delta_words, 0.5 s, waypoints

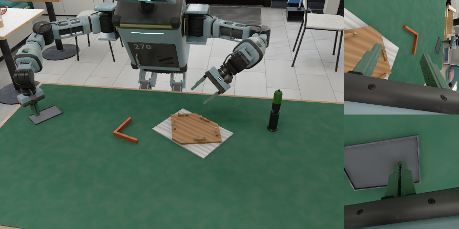R -709 960 1374, 1 100 0, -70 0 -72, 2. L 89 768 1199, -76 61 -19, -64 -67 38, 69. Base. Camera 1752, -2 59 81, 100 4 0

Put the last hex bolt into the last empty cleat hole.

R left 4 down 2 away 4 ccw 19 open 1 L right 0 B500500500
